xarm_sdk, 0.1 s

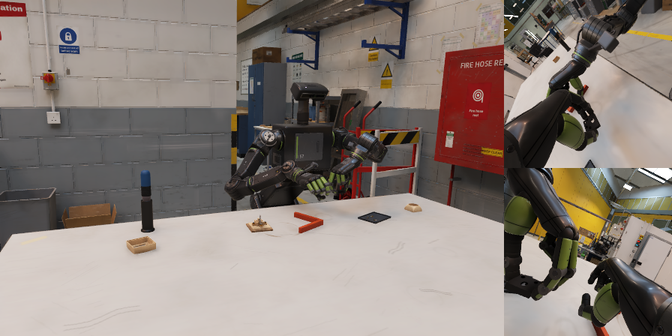R 585 -191 85, 62 25 -74, 78 -9 62, 10, tips 17 30 107, 18 65 108, 6 44 74, -10 40 66, -21 39 60. L 534 -96 99, 1 0 -100, 9 100 0, 27, tips 16 -27 124, 24 -70 125, 6 -68 125, -10 -43 56, -22 -42 51. Base. Camera 1767 -944 468, -92 35 -19, 35 94 1
right.set_servo_cartesian([585.3, -191.0, 85.4, 140.2, -14.6, 95.5])
right.set_gripper_position(86)
right.move_thumb(17.4, 29.6, 106.6)
right.move_index(17.7, 64.8, 108.0)
right.move_middle(6.2, 43.7, 73.8)
right.move_ring(-9.6, 39.8, 65.7)
right.move_little(-21.3, 39.3, 59.6)
left.set_servo_cartesian([533.5, -96.1, 98.6, -179.9, 0.4, 174.9])
left.set_gripper_position(238)
left.move_thumb(15.6, -27.0, 123.9)
left.move_index(23.8, -69.8, 125.4)
left.move_middle(5.9, -67.8, 124.7)
left.move_ring(-10.2, -43.0, 55.5)
left.move_little(-21.9, -42.0, 50.6)
base.move(0.0, 0.0, 0.0)

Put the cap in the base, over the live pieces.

right.set_servo_cartesian([585.3, -190.6, 85.5, 140.2, -14.6, 95.5])
right.set_gripper_position(84)
right.move_thumb(17.4, 29.2, 106.8)
right.move_index(17.6, 64.8, 108.0)
right.move_middle(6.2, 43.8, 74.0)
right.move_ring(-9.6, 40.1, 65.2)
right.move_little(-21.4, 39.4, 59.4)
left.set_servo_cartesian([533.5, -96.1, 98.5, -179.9, 0.5, 174.8])
left.set_gripper_position(106)
left.move_thumb(16.1, -36.3, 121.2)
left.move_index(23.6, -67.1, 124.8)
left.move_middle(6.2, -61.6, 122.8)
left.move_ring(-10.3, -43.3, 55.2)
left.move_little(-21.4, -42.0, 50.6)
base.move(0.0, -1.6, 0.0)
